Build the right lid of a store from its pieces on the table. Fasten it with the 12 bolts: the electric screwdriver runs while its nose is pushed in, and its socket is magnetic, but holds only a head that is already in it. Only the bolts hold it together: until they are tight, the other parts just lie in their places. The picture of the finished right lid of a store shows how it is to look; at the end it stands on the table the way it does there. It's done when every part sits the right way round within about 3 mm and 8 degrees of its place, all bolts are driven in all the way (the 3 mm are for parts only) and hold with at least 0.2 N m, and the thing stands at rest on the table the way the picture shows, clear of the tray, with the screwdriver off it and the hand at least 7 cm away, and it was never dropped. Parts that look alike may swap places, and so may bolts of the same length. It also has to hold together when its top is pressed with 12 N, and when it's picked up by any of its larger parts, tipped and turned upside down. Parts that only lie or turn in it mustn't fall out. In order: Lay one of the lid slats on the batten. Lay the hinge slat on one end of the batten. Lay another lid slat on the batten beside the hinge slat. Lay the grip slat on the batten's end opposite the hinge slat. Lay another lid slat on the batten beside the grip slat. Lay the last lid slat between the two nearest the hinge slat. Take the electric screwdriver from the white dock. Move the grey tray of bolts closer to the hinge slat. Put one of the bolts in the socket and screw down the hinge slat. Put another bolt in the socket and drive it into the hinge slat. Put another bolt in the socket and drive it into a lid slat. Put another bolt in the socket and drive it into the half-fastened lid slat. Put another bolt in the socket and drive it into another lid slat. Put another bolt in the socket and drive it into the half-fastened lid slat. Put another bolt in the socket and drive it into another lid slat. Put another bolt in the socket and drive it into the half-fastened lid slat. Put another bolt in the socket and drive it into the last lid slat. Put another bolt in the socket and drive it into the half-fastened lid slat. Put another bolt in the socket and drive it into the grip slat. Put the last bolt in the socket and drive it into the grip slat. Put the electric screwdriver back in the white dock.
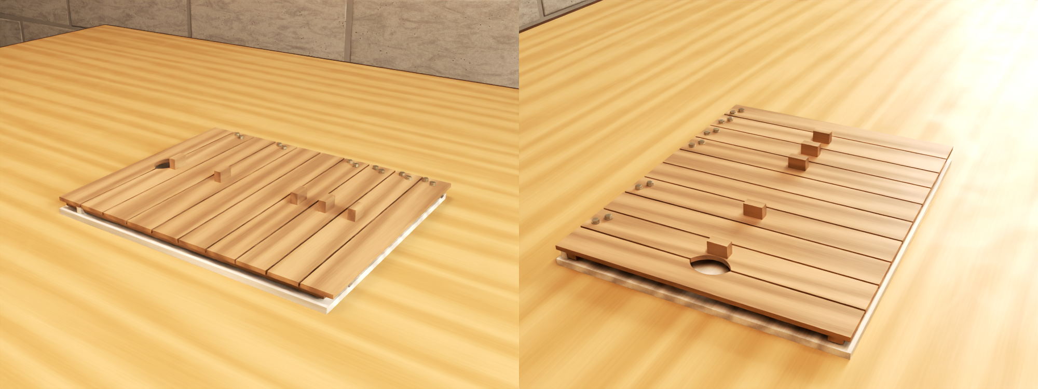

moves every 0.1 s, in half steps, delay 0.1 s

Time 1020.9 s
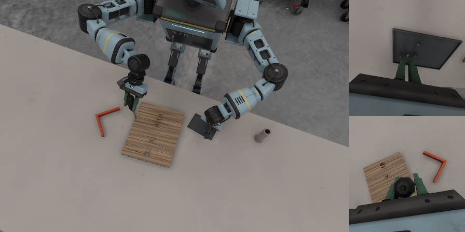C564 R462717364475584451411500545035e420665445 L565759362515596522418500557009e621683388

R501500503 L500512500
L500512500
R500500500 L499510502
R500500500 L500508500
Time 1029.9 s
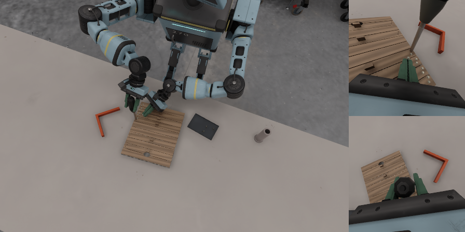C564 R462721365475583450411500545035e420666444 L474756373435557450439500579001e583705388

R498510499
hold
hold
hold
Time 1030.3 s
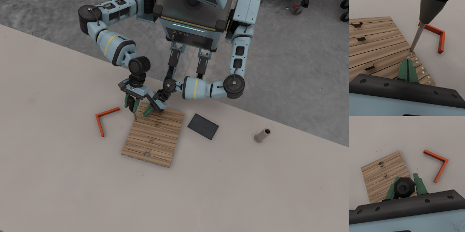C564 R462721365475583451411500545035e420666444 L474756373435557450439500579001e583705388

hold
hold
hold
hold
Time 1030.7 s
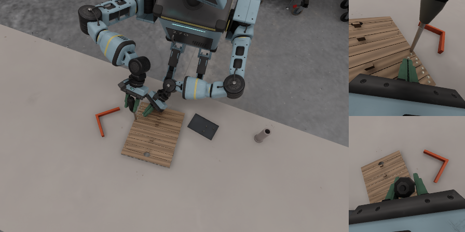C564 R462721365475583451411500545035e420666444 L474756373435557450439500579001e583705388

R500510500
hold
hold
hold
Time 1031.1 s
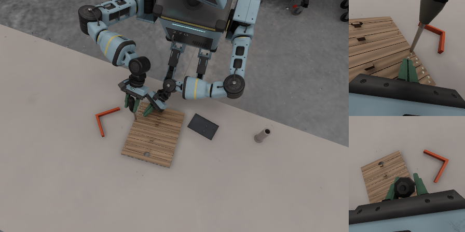C564 R462721365475583450410500544035e420666444 L474756373435557450439500579001e583705388

hold
hold
R500502500
R500492500
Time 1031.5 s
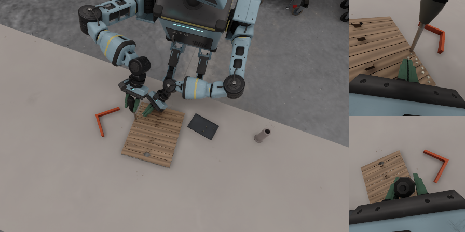C564 R462721365475583450410500545035e420666444 L474756373435557450439500579001e583705388

R500484500
R500472500
R500466500
R499472502
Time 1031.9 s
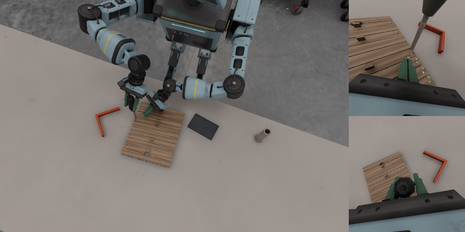C564 R462717365476584451410500545035e420665444 L474756373435557450439500579001e583705388

R498484499
R500494500
hold
hold
hold
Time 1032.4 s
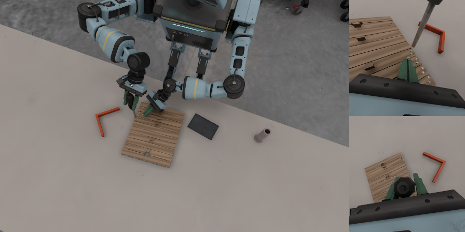C564 R462714365475583451411500545035e420663445 L474756373435557450439500579001e583705388

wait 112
R500496500 L501504498
R500490500 L503494499500502500500
R504480501 L502482501497508503500
R518468509 L505476504491526512500
R532460516 L510480508489538517500
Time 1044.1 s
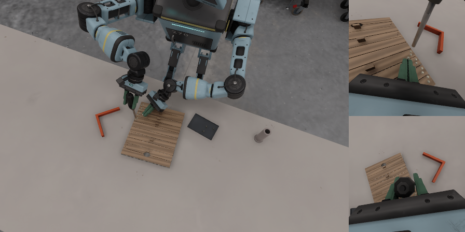C564 R462713365476584451411500545035e420663445 L474755373433556451441500581001e584704388

R545468521 L511484506490532515500
R547480522 L507488505494522511500
R534490519e515482493 L501492503
R521492512 L500494500
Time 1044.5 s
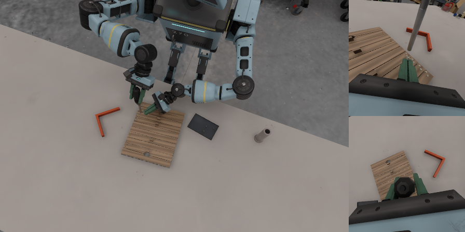C564 R470706369475583451411500545035e423659443 L475751374419546464460501592001e594704387

R511496506
hold
hold
hold
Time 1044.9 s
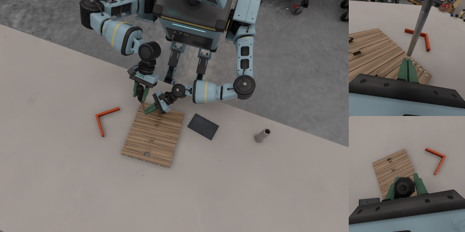C564 R473706370476584451411500545035e425657443 L475750374418545465461501592001e594704387

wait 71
L502498501
L500494500
L501492498
L500492500
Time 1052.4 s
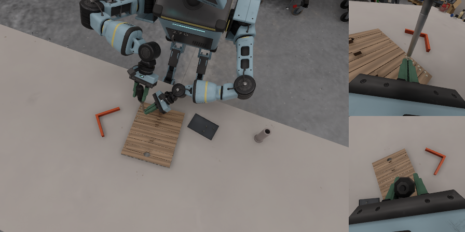C564 R473706370475584451411500545035e424657443 L475750374418545465461501592001e595703387

L500492500
L500494500
L500496500
hold
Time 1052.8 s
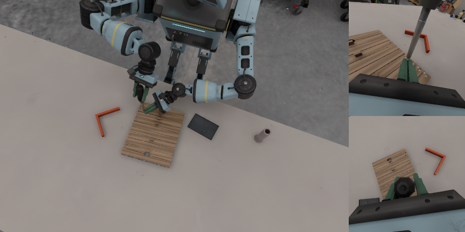C564 R473706370475584451411500545035e424657443 L476748374418546465461501592001e595702387

L500498500
hold
L502498501
L500498500
hold
L498498499
hold
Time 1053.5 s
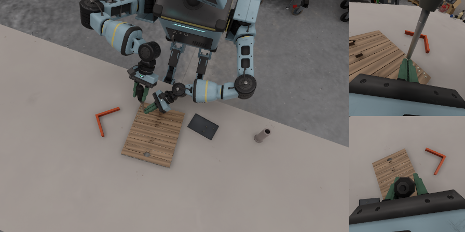C564 R473706370476584451411500545035e424657443 L476748374418546465461501592001e595702386

hold
L499500502
hold
L501500503
hold
L500498500
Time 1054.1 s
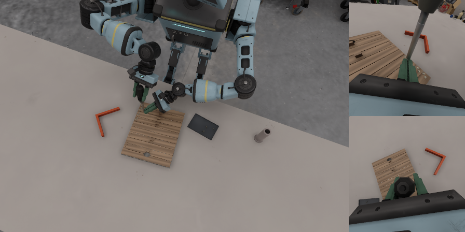C564 R473706370475584451411500545035e425657443 L475747374418545465461501592001e594702386

L500498500
hold
L500500500
L500502500
hold
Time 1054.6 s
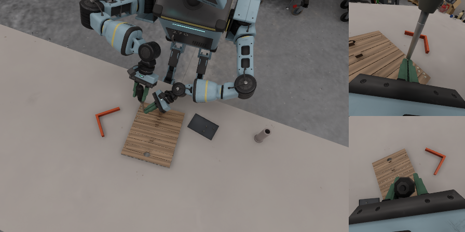C564 R473706370475584451411500545035e424657443 L475747374418545465461501592001e595701386

hold
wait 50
L500502500500500500514
L500502500500500500511
hold
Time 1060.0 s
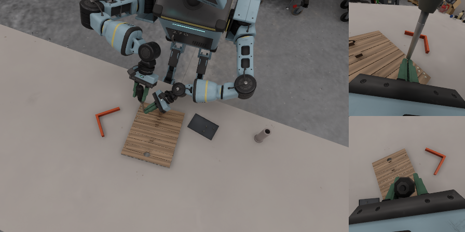C564 R473706370475584451411500545035e424657443 L475748374418545465461501592009e595702386

hold
hold
L506500502
L517502506
L533504508501498498500
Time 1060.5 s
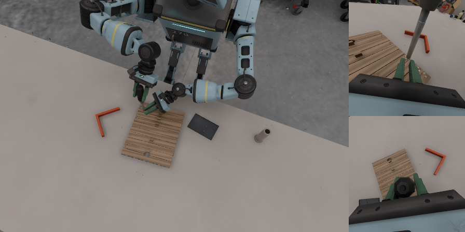C564 R473706370476583451411500545035e424657443 L476748374418545465461501592012e595702386

L552506509503496497500
L571506499511486493500
L588506486518476487504
R497498497 L598506472521468482500
